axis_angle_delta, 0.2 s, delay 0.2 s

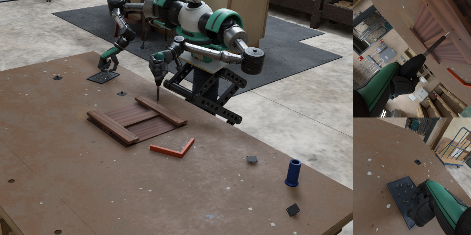R 489 -186 780, 11 21 -97, 79 -61 -4, 0, tips 17 36 107, 18 58 107, 6 44 74, -10 40 66, -21 39 60. L 570 317 963, 55 83 -12, -79 56 25, 0, tips 37 -65 102, 20 -35 73, 5 -33 72, -9 -28 70, -20 -28 68. Base. Camera 1719 1680 1714, -60 -65 -47, -75 65 5

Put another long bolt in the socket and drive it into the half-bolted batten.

right position: -0.1 0.0 -0.5; rotation: -0.59 -0.15 0.79 0.2; thumb: 0.0 0.0 0.0; index: 0.0 -0.1 0.0; middle: 0.0 0.0 0.0; ring: 0.0 0.0 -0.1; little: 0.0 0.0 0.0
left position: 0.0 0.0 0.1; rotation: -0.70 0.71 0.01 0.4; thumb: -0.3 -0.9 -0.5; index: 0.1 -0.8 -2.0; middle: -0.1 -0.8 -1.8; ring: -0.2 -1.3 -2.2; little: -0.2 -1.1 -2.2
base: 0.0 0.0 0.0
